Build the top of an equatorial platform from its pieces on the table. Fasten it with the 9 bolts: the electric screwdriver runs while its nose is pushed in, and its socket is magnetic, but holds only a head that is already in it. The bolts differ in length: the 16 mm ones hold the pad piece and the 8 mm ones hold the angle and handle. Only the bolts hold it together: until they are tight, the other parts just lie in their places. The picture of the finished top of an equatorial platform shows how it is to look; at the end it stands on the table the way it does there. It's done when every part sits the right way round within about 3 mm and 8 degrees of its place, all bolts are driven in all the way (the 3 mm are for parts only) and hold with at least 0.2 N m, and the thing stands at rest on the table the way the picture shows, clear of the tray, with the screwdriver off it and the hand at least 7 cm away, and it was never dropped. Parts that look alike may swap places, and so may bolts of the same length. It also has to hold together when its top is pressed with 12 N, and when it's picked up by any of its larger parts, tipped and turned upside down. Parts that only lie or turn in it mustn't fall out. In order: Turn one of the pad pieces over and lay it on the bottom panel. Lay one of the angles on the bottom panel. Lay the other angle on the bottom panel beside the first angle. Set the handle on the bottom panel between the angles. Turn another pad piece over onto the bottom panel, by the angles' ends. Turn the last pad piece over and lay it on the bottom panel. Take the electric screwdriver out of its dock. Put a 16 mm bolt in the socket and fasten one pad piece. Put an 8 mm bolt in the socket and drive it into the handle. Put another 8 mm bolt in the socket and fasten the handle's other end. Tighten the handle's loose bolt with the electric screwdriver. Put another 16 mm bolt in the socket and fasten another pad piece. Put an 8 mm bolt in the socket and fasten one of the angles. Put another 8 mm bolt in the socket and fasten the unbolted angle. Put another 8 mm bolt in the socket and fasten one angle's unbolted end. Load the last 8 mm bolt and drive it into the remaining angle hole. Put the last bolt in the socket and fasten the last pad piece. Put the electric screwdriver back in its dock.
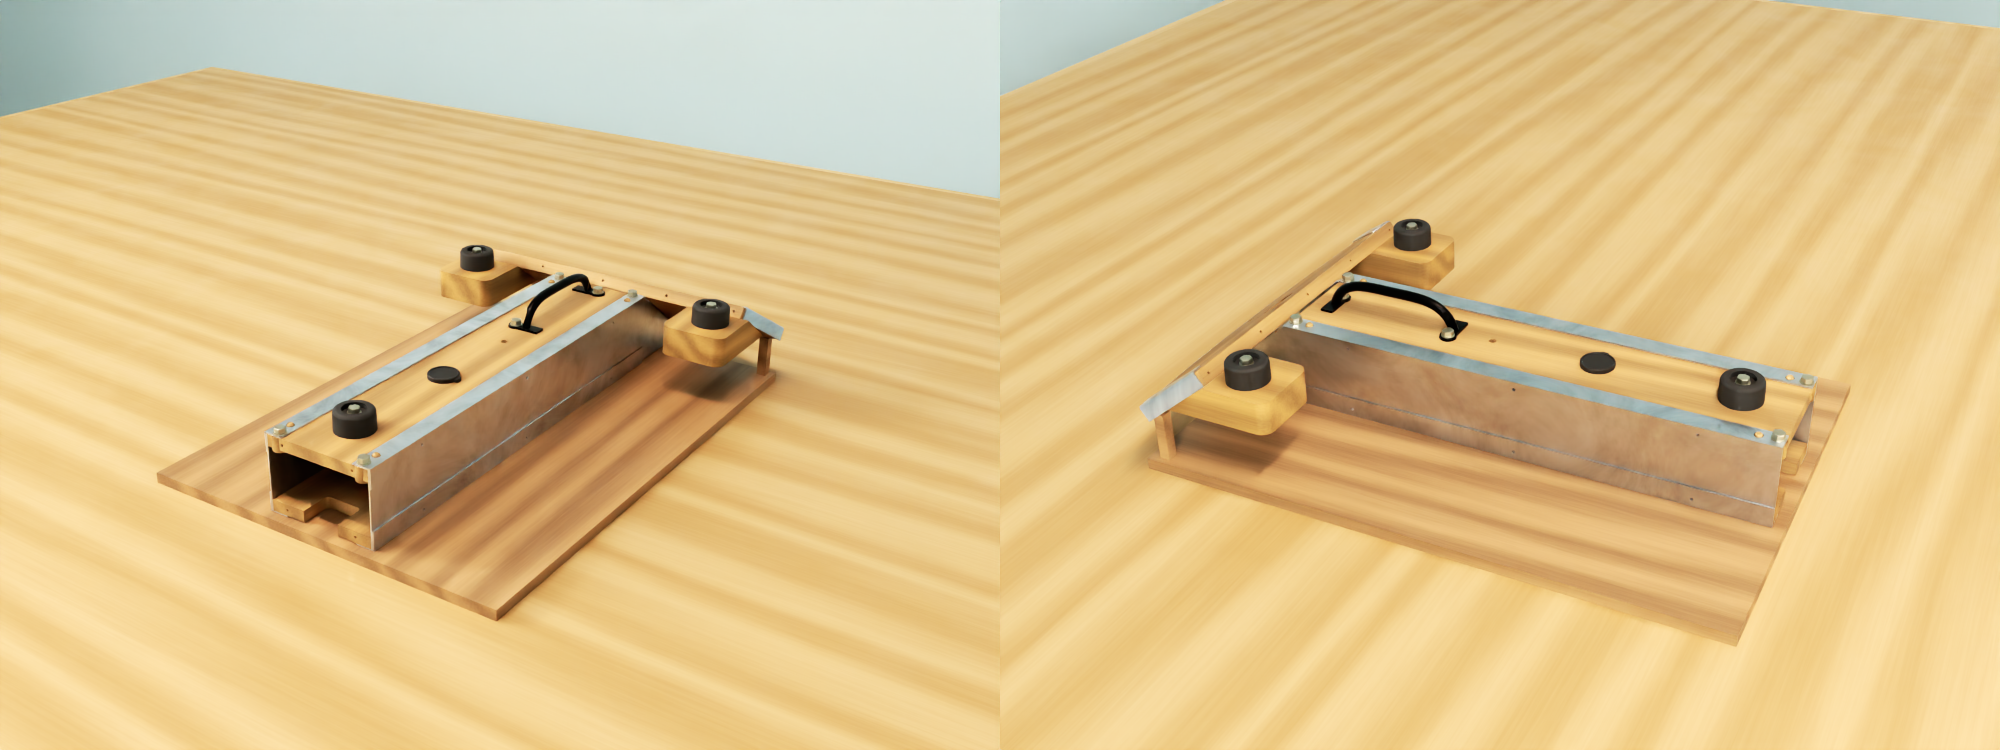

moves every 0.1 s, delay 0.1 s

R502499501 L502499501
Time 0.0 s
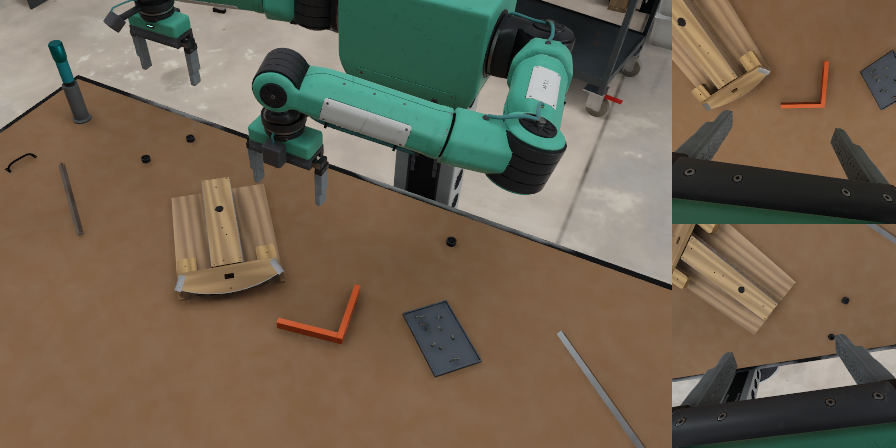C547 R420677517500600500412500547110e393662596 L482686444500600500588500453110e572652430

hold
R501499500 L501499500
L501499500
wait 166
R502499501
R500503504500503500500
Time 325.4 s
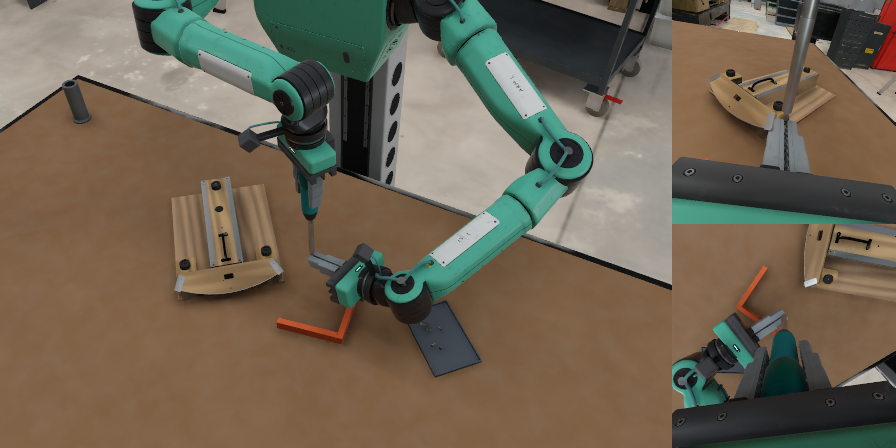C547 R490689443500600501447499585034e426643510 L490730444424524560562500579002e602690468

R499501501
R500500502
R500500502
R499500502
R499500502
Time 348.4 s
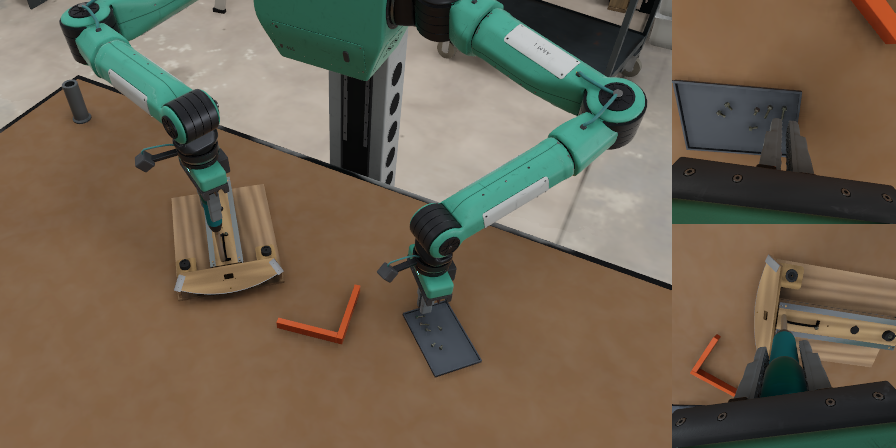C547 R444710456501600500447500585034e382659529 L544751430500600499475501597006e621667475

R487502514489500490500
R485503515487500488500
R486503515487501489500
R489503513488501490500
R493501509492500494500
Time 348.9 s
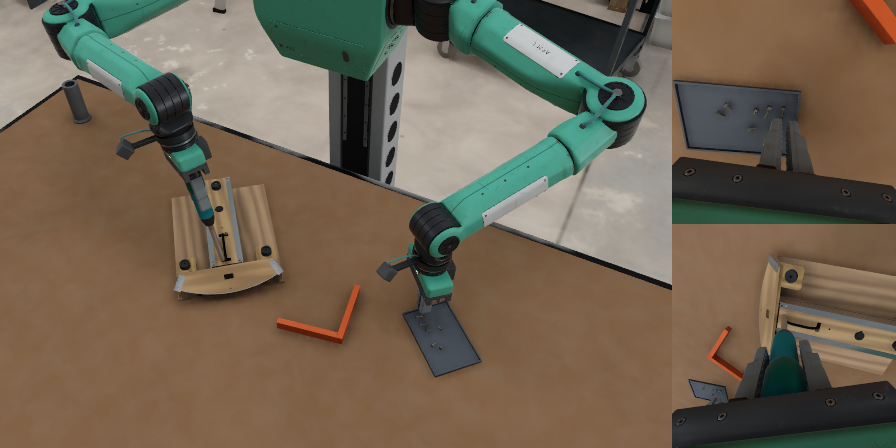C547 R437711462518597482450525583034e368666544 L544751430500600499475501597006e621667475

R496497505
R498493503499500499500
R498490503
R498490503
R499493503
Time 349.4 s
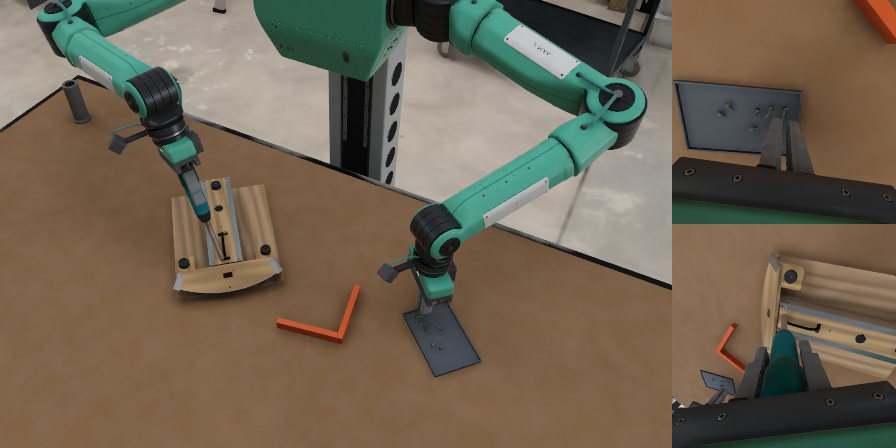C547 R435711465523594476451533581034e363668550 L544751430500600500475500597006e621667475

hold
hold
hold
hold
hold
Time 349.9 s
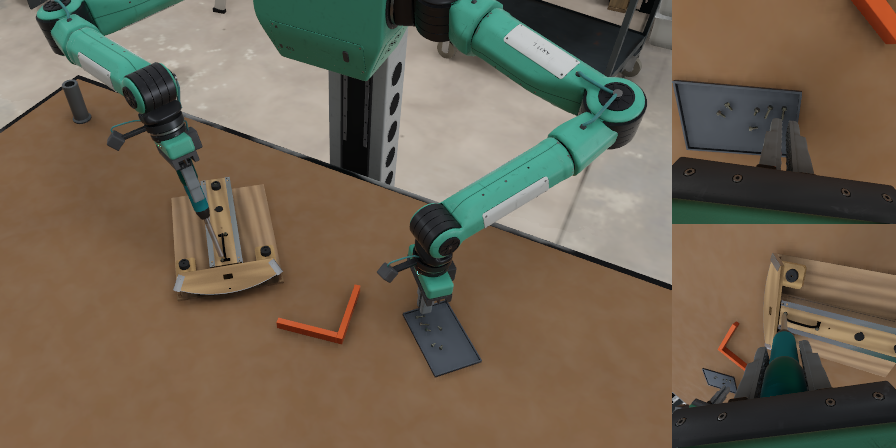C547 R435709465524594475451534581034e363668550 L544751430500600499475501597006e621667475

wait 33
R500497502
R501491503
R504485505501500501500e502489495
R512484512508500507500
R518488518515500514500
R516493517517500516500
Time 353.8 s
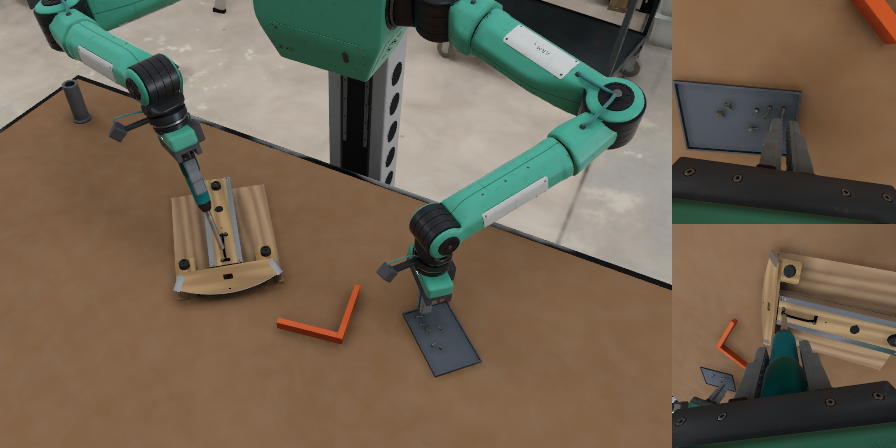C547 R437705467520596480450528582034e365663547 L544751430500600499475501597006e621667475

R510498514515500514500
R503500509509500508500
R500499504
R499498502
hold
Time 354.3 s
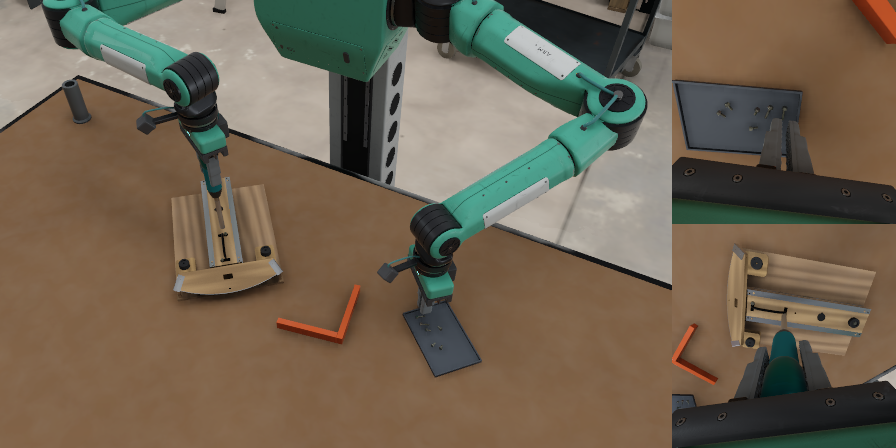C547 R442704473501600501447500585034e374655536 L544751430500600499475501597006e621667475

hold
hold
hold
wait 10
R500500502
R501502503
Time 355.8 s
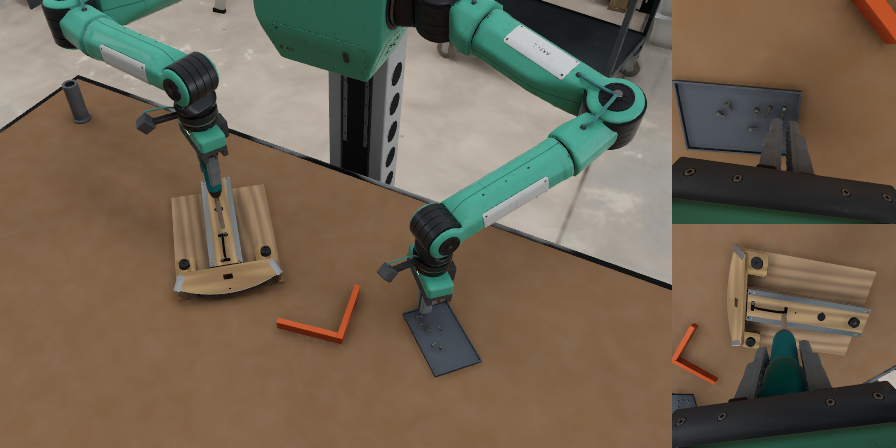C547 R442704473501600500447500585034e374655536 L544751430500600499475501597006e621667475

R501504503
R500504503
R500503503
R500502502
R500503502
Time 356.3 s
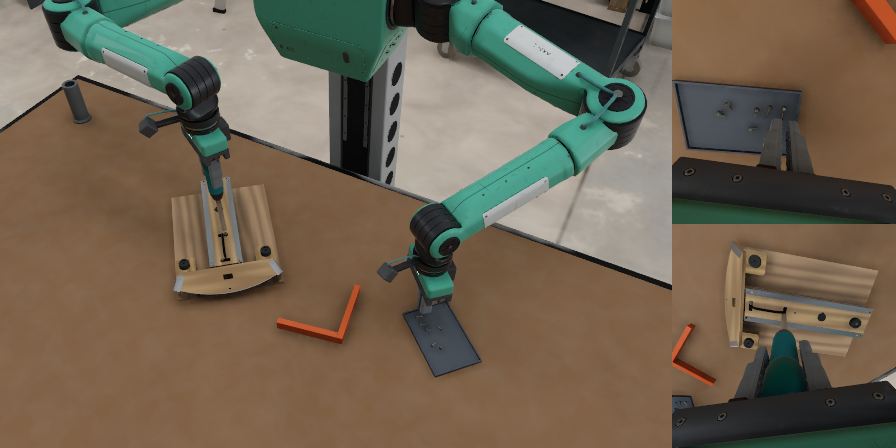C547 R443706473501600500447500585034e374657536 L544751430500600499475501597006e621667475

R499503502
R499502502
R500501501
R501501501
R500501501
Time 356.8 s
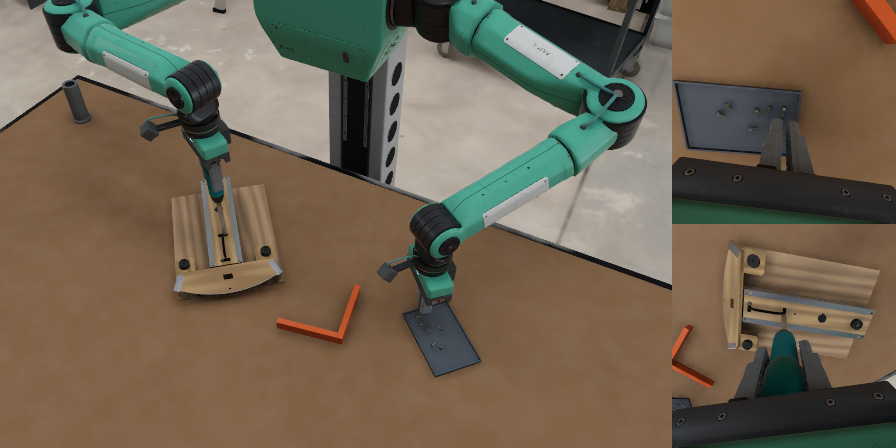C547 R443709474501600500447500585034e374658537 L544751430500600499475501597006e621667475

R500501502
hold
R500498501
R499498501
hold
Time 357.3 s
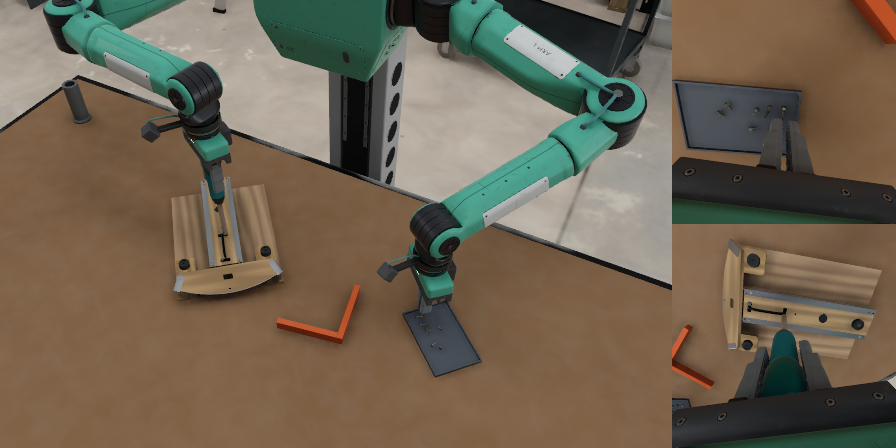C547 R443709474501600500447500585034e374658536 L544751430500600499475501597006e621667475

hold
hold
hold
R500499501
R500502501
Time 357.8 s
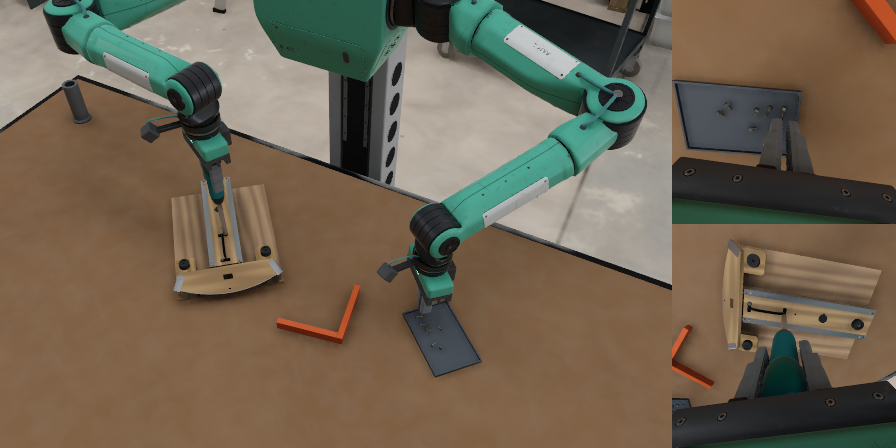C547 R443709473501600500447500585034e374658536 L544751430500600499475501597006e621667475

R500504501
R500505501
hold
hold
hold
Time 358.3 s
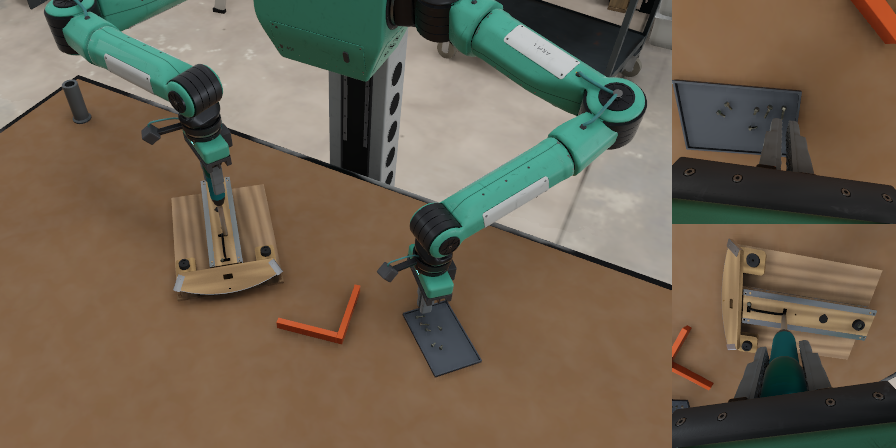C547 R443710473501600501447500585034e374659536 L544751430500600499475501597006e621667475

R499503501499500500500
hold
R499502501
hold
hold
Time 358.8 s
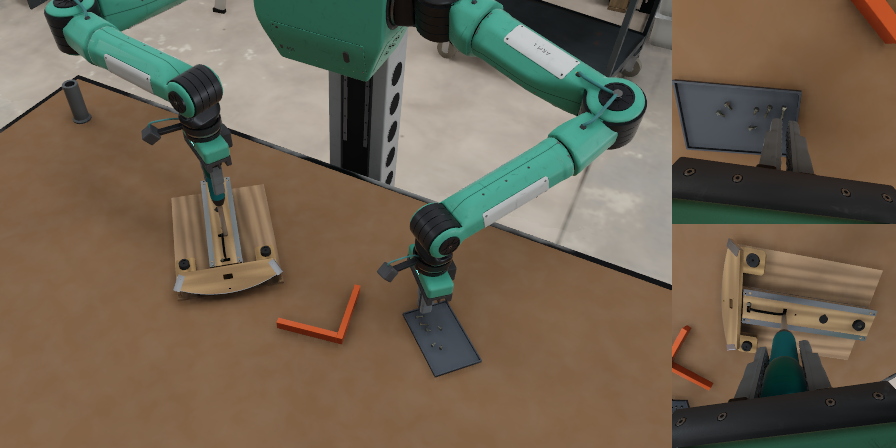C547 R443710473501600501447500585034e374659536 L544751430500600499475501597006e621667475

hold
R500502501
R500503501
hold
R499502501
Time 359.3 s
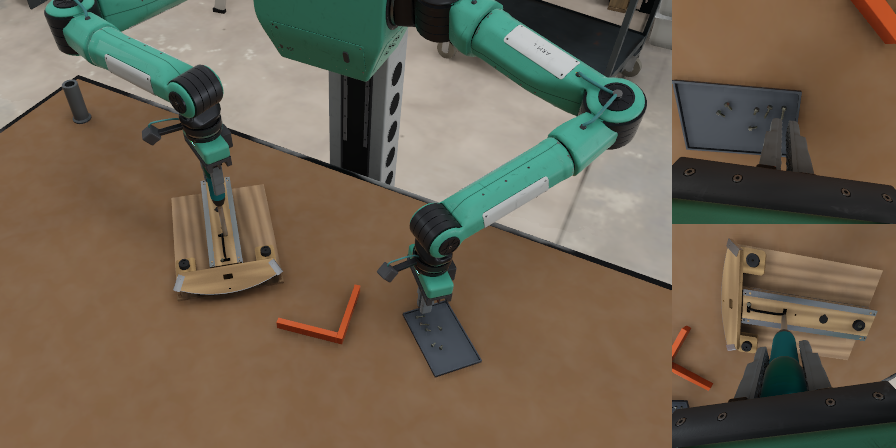C547 R443711473500600501447500585034e374659536 L544751430500600499475501597006e621667475

hold
hold
hold
hold
hold
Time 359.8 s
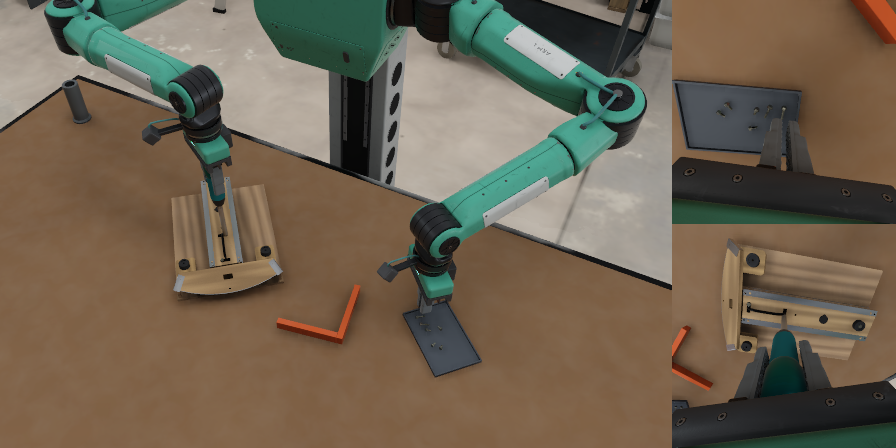C547 R443711473501600500447500585034e374659536 L544751430500600499475501597006e621667475

R499503501
hold
R499502501
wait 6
Re502513499
hold
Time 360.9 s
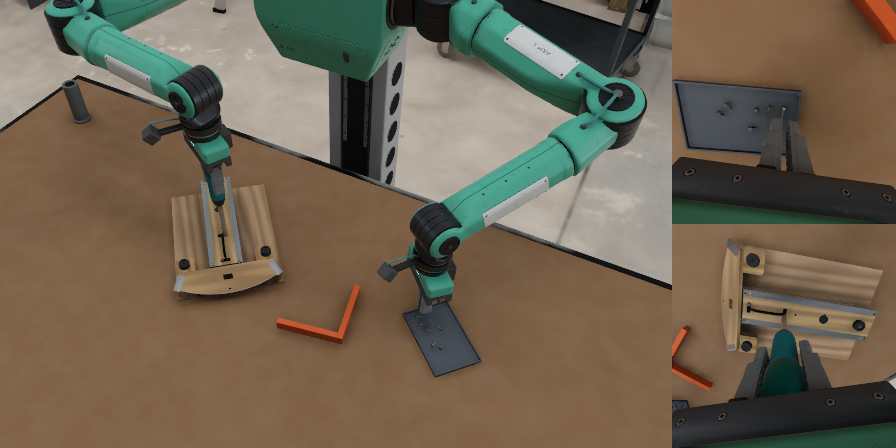C547 R443711473501600500447500585034e374659536 L544751430500600499475501597006e621667475

R500501501
R500500502
R500499502
R499500505497500499500
R496500511493500497500
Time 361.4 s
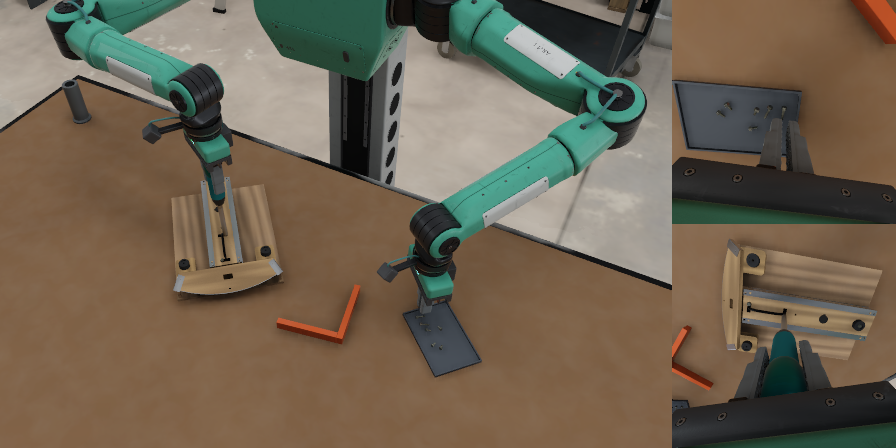C547 R443710474500600500447500585034e374662536 L544751430500600499475501597006e621667475

R493501516488500494500
R492502519484500493500
R492503519484500493500
R493504517485500494500
R495503513489500495500
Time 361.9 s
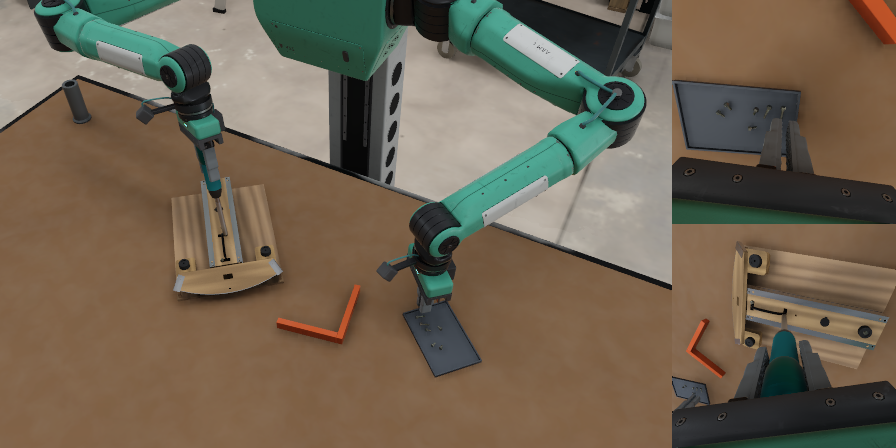C547 R439711483511596473449529581034e360667555 L544751430500600499475501597006e621667475

R498498508
R499494504
R500490503
R499489504
R499494504499500500500
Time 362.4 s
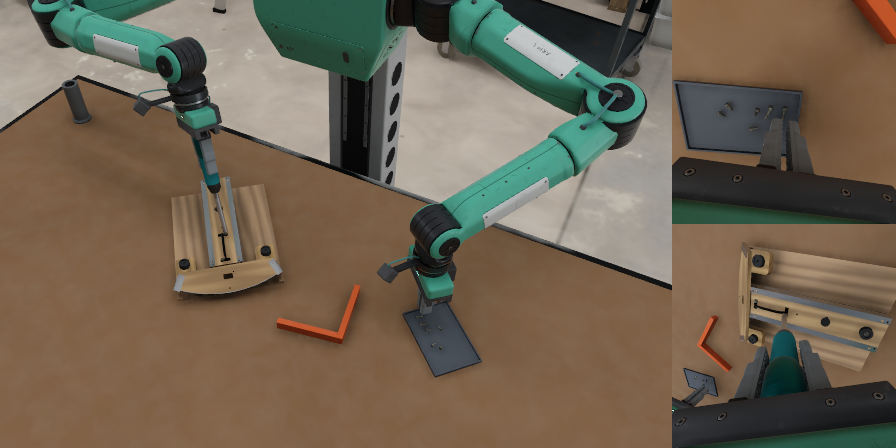C547 R438709485513594469449533580034e358667558 L544751430500600499475501597006e621667475

hold
hold
hold
hold
hold
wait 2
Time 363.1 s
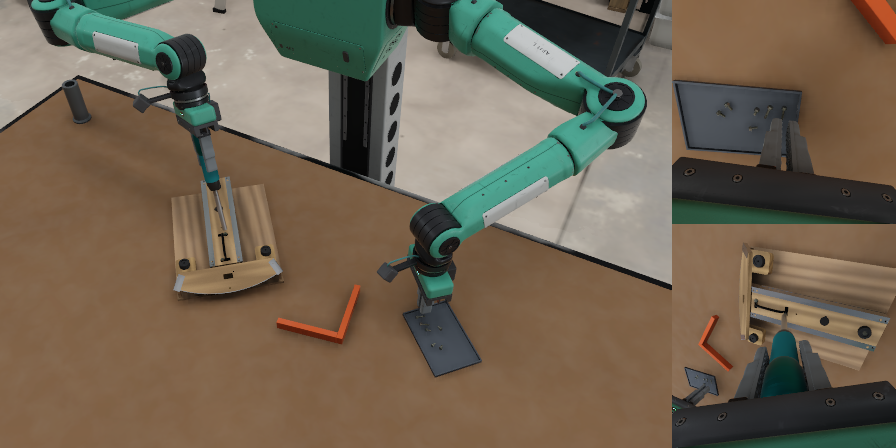C547 R438709485513594469449534579034e358667559 L544751430500600499475501597006e621667475

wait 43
L500501501
L500503501
L500505501500499500500
L500505500
L500504500
L501503501
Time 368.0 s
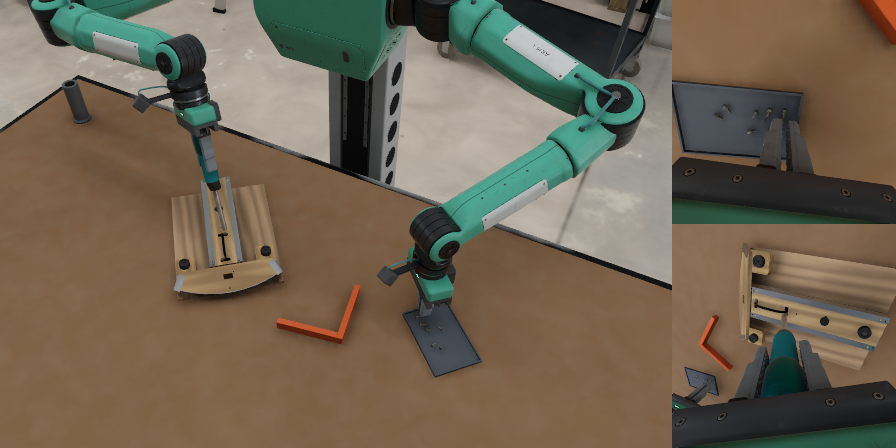C547 R438709485513594469449534579034e358667559 L544753430500600500474500597006e621668475

L500504502
L500504501
L500504501
L500503502
L500503502
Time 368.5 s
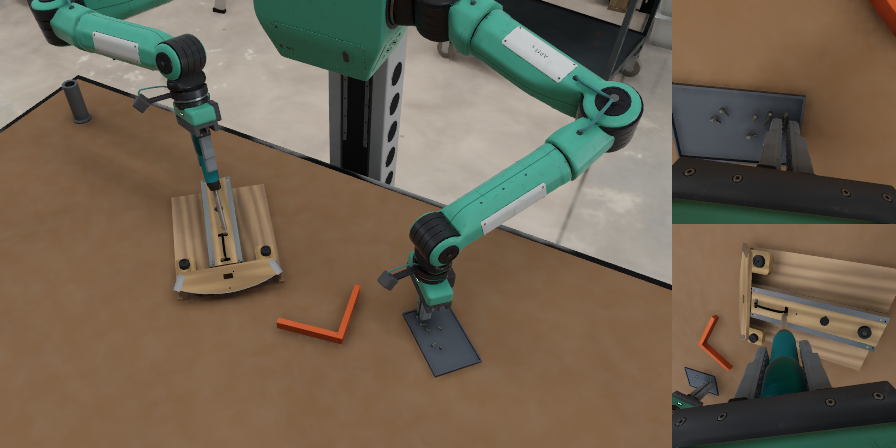C547 R438709485513594469449534579034e358667559 L544756430500600500474500597006e620669475

L500502501
L500501501
L500500501
L499500501
L499501501
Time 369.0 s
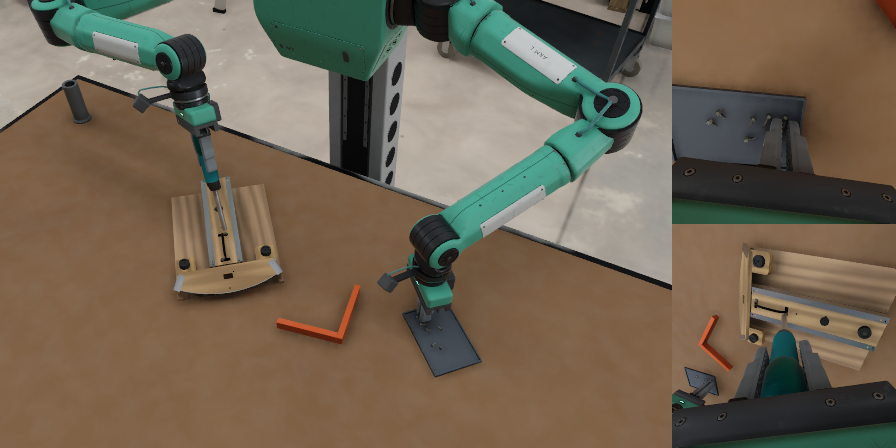C547 R438709485513594469449534579034e358667559 L544757430500600500474500597006e620669475

L500499501
hold
hold
L499499501
hold
hold
L499499501500499500497
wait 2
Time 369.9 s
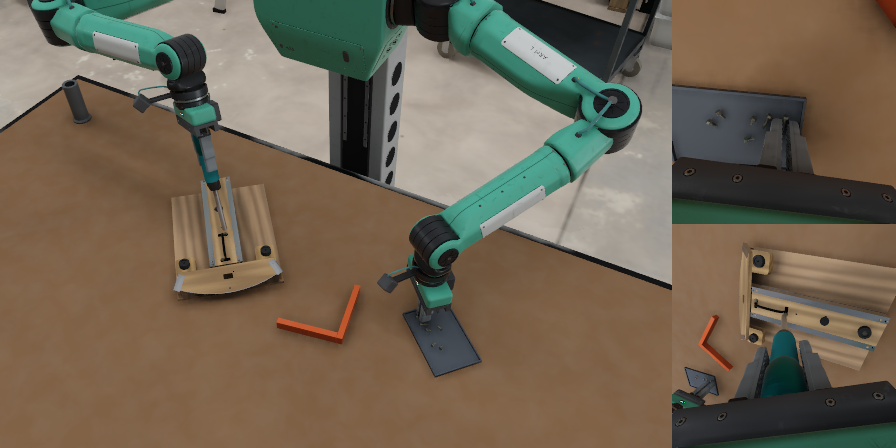C547 R438709485513594469449534579034e358667559 L544758430500600500474500597002e620669474

hold
hold
hold
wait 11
R502497499500500500500 L500496501
R507496495501500500500 L500492501
